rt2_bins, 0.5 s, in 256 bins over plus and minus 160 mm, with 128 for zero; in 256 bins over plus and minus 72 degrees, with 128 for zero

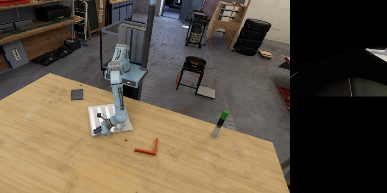R 717 126 784, 54 -68 -49, 78 62 0, 6. Base. Camera 1410 597 1691, -79 -19 -58, -32 94 12

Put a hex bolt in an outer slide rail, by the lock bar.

0 126 126 128 128 128 128 232 128 128 128
